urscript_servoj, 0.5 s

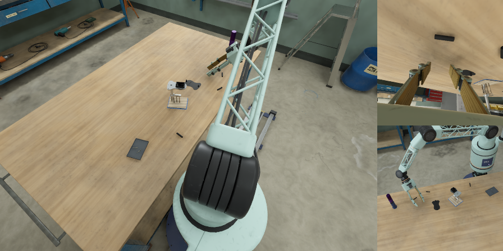R joints 78 70 72 51 64 -138, 450 -826 42, 65 32 -69, -44 90 0, 66. Torso joints 166. Base. Camera 19 148 825, 31 -49 -82, -84 -54 0
servoj([1.3608, 1.2196, 1.2493, 0.8918, 1.1251, -2.4094])
rq_move(160)
set_torso([0.166])
set_base([0.000, 0.000, 0.0000])

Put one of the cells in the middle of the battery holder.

servoj([1.3031, 1.1024, 1.3187, 0.6032, 0.9130, -2.1863])
rq_move(168)
